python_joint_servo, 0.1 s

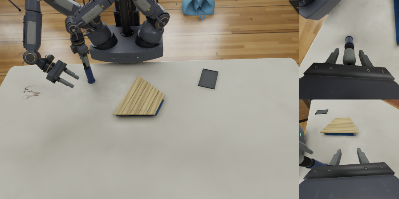R joints 24 30 -7 101 44 64 47, 458 -241 157, 21 79 -57, 97 -25 0, 50. L joints -56 55 8 82 -18 63 17, 304 -212 163, 0 1 -100, 82 58 1, 64. Torso joints 478. Base. Camera 1290 173 1011, -63 -2 -77, 1 100 -4
right.servo_j([0.415, 0.517, -0.124, 1.770, 0.772, 1.124, 0.816])
right.gripper.move(0.050)
left.servo_j([-0.973, 0.958, 0.133, 1.428, -0.315, 1.094, 0.303])
left.gripper.move(0.064)
torso.move(0.478)
base.move(0.000, 0.000, 0.000)

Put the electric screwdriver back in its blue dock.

right.servo_j([0.414, 0.517, -0.124, 1.770, 0.770, 1.124, 0.817])
left.servo_j([-0.973, 0.948, 0.135, 1.420, -0.312, 1.113, 0.299])
